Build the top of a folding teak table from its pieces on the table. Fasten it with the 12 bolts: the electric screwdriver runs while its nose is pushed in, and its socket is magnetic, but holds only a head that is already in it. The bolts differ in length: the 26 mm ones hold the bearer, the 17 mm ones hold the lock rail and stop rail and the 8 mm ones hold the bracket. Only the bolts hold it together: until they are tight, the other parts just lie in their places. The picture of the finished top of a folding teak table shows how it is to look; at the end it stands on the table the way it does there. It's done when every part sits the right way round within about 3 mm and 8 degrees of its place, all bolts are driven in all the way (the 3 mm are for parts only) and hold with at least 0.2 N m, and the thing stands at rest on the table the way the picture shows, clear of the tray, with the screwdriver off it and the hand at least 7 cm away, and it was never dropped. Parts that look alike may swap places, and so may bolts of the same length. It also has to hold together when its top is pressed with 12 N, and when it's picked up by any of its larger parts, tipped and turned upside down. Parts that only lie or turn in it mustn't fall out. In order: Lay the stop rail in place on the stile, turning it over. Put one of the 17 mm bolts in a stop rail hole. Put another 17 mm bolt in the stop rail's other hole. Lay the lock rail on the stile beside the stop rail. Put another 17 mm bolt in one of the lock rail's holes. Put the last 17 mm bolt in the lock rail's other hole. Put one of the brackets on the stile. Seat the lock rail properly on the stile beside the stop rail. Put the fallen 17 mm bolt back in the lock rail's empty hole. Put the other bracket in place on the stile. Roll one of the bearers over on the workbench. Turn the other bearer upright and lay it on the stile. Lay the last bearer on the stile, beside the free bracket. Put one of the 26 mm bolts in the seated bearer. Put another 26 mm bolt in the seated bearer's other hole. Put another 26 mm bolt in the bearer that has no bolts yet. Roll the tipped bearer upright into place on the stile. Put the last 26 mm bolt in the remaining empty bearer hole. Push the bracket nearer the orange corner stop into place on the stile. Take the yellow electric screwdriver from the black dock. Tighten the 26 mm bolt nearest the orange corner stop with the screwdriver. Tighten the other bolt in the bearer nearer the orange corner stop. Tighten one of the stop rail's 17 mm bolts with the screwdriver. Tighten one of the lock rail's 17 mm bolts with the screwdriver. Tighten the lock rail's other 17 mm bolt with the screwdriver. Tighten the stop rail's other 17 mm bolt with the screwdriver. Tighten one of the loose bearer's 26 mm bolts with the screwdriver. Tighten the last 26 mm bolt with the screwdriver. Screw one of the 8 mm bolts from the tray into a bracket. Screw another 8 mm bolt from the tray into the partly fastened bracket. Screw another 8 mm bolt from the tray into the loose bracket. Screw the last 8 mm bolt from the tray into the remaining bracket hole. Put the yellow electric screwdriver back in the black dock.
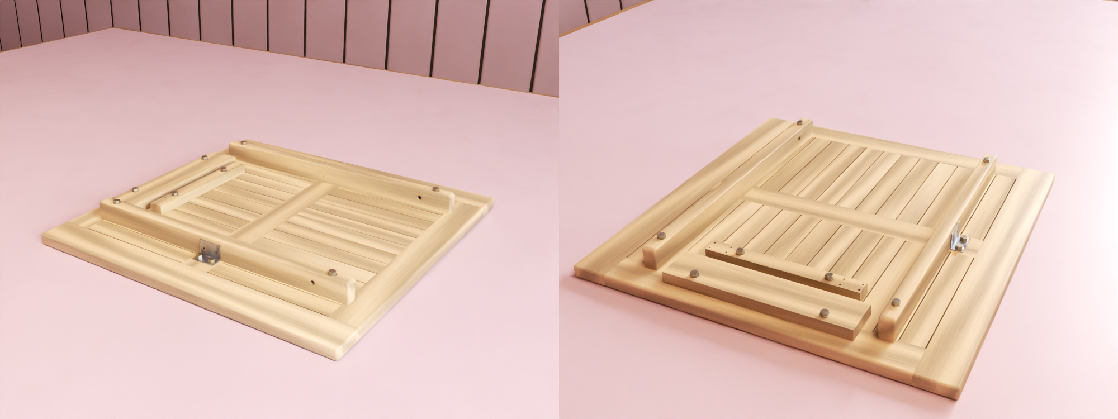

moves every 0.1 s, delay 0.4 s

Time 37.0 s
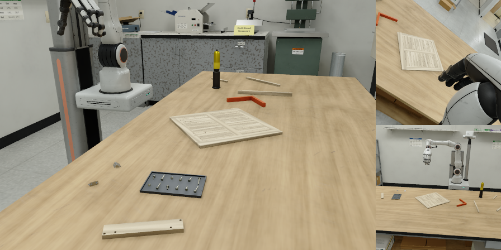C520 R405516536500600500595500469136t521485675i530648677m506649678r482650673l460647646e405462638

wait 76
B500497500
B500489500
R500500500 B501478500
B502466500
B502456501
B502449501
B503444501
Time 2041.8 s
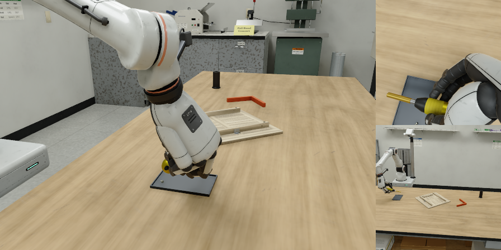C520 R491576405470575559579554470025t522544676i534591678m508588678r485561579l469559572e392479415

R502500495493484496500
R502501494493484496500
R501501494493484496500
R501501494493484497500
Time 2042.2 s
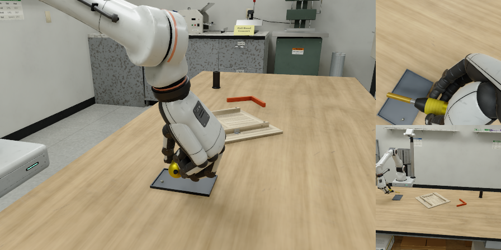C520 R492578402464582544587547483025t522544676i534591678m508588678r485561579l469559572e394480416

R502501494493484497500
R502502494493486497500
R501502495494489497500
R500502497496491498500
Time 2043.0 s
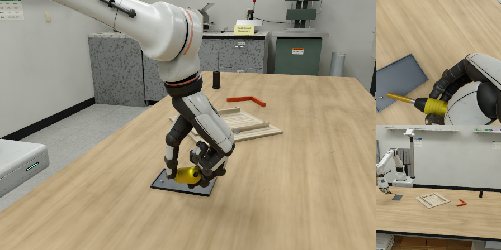C520 R493581394460592505591538518025t522544676i534591678m508588678r485561579l469559572e397482417

R499499500t502524493
hold
hold
hold
hold
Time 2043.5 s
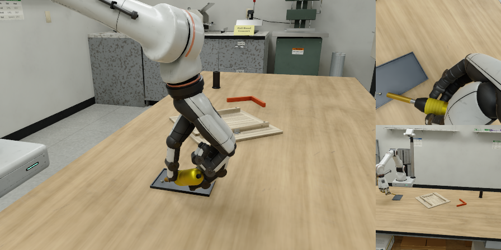C520 R494581394461592503590538521025t522544676i534591678m508588678r485561579l469559572e398482417

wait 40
R499502499502499501500
R499506499505499502500
R499510499507499503500
R500509499507499503500
R499508500505500503500
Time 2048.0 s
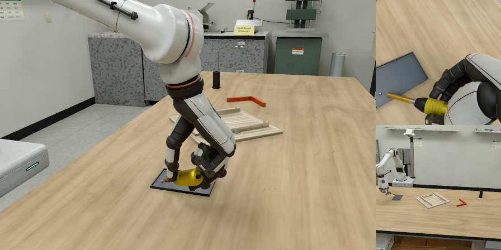C520 R494582394461592503590538521025t522543676i534591678m508588678r485561579l469559572e398482417

R499506500503500502500
R499504500m500487494
R499502500
R499501501
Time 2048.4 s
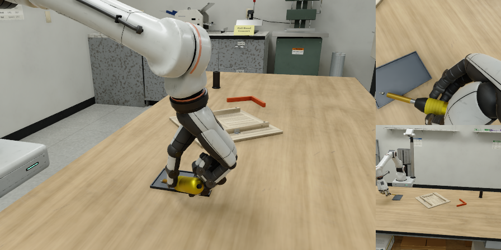C520 R494586394457590510588539526025t522543676i534591678m508588678r485561579l469559572e402487413

R499501501
R499500500
Rt503525492
hold
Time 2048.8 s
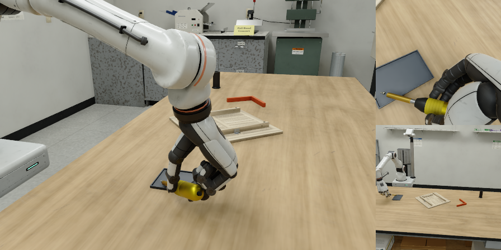C520 R493588394455588513587540527025t522543676i534591678m508588678r485561579l469559572e404489412

hold
hold
hold
hold
hold
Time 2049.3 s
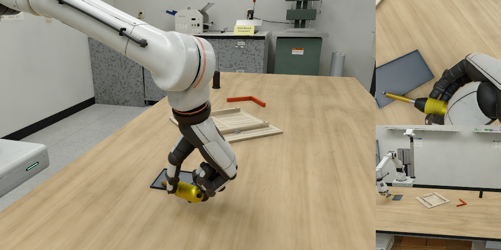C520 R493589394455588513587540527025t522543676i534591678m508588678r485561579l469559572e404489412

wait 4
Rt502525492m500488495
R499498501
R499498502
R499499503
R499499503
R498498503
R498498503
R498499503
R498499503
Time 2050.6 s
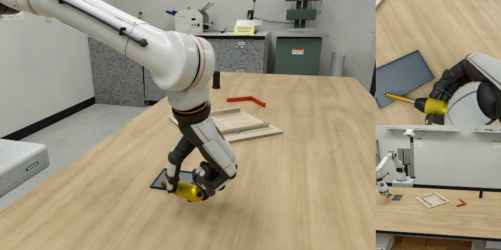C520 R493589395455589513587540527025t522544676i534591678m509588678r485561579l469559572e403489412

R498497504499500499500
R497495505498500498500
R496495507497500498500
R496495507496500499500
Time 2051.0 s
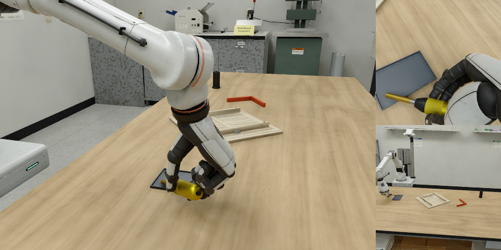C520 R493589396455589513587540527025t522544676i534591678m509588678r485561579l469559572e403488413

R496494507496500499500
R496493506495500498500
R496493506495500497500
R496493507496500497500
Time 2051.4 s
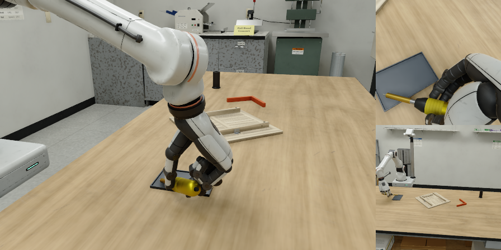C520 R492588398457590510588539526025t522544676i534591678m509588678r485561579l469559572e401485415

R495495504497501498500
R495496502498503500500
R495497500499505500500
R495498500500506500500
